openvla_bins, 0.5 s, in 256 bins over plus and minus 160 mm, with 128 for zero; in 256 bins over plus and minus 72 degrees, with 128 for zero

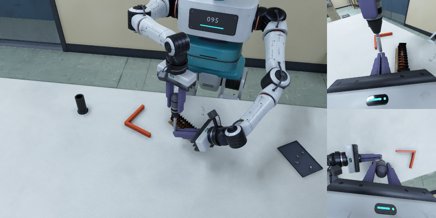R 43 -10 1080, 0 71 70, -77 -45 46, 35. L 55 93 1172, -71 1 71, 58 -58 58, 3. Base. Camera 961, 0 -71 -70

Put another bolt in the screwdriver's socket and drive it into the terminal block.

128 129 130 129 161 161 51 128 128 128 128 128 128 1 128 128 128
